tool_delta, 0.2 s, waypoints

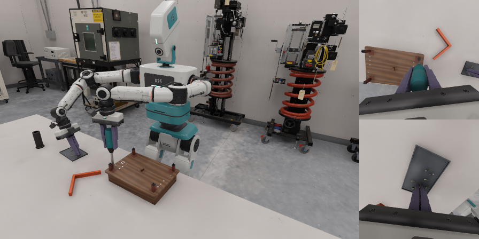R -580 668 983, 32 94 -12, 35 0 94, 2. L -305 490 788, -1 100 -1, -97 -1 24, 37. Base. Camera 687, 1 40 92, 100 -4 0

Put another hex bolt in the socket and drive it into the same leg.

R491500497500500500501 L500500504501500500463 B500500500
